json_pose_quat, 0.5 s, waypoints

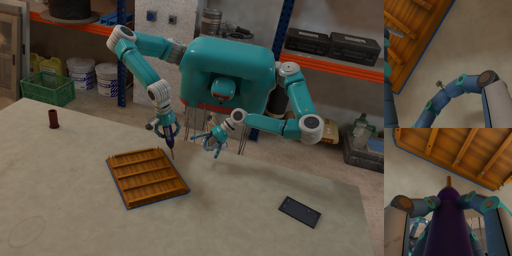R 436 -167 196, -18 19 -96, -93 -35 11, 29, tips 0 -21 123, 21 0 122, 0 22 122, -21 0 122. L 320 -28 87, 26 -60 -76, -91 -41 0, 0, tips 0 5 110, 83 0 118, 0 -5 110, -83 0 118. Base. Camera 1486 69 915, -84 -12 -53, -21 97 12
{"right": {"position": [0.436, -0.167, 0.196], "rotation": [0.027, -0.811, 0.569, 0.132], "gripper": 0.029, "thumb": [0.000, -0.021, 0.123], "index": [0.021, 0.000, 0.122], "middle": [0.000, 0.022, 0.122], "ring": [-0.021, 0.000, 0.122]}, "left": {"position": [0.320, -0.028, 0.087], "rotation": [0.192, 0.786, -0.510, 0.292], "gripper": 0.000, "thumb": [0.000, 0.005, 0.110], "index": [0.083, 0.000, 0.118], "middle": [0.000, -0.005, 0.110], "ring": [-0.083, 0.000, 0.118]}, "base": [0.000, 0.000, 0.000]}

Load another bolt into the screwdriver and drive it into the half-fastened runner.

{"right": {"position": [0.453, -0.157, 0.195], "rotation": [0.065, -0.759, 0.534, 0.366], "gripper": 0.014, "thumb": [0.001, 0.002, 0.109], "index": [-0.013, 0.001, 0.100], "middle": [0.006, -0.011, 0.101], "ring": [0.009, 0.001, 0.103]}, "left": {"position": [0.320, -0.028, 0.088], "thumb": [0.000, 0.004, 0.109], "middle": [0.000, 0.000, 0.106], "ring": [-0.082, 0.000, 0.119]}}
